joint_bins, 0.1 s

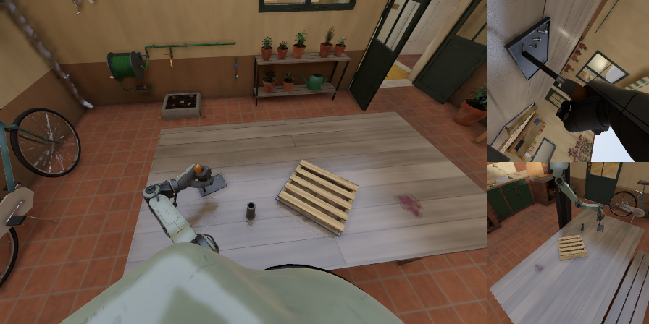R joints -94 31 55 -85 -100 5, 291 509 154, 72 -69 -6, 69 72 -4, 0, tips 44 76 123, 27 50 77, 7 48 77, -13 45 71. Torso joints 629. Base. Head 50 50. Camera 80 60 845, 41 49 -77, 76 -64 0

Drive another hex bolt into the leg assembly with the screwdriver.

127 125 134 127 132 126 0 128 128 128 128 128 128 128 128 128 128 128 128 128 128 128 128 128 128
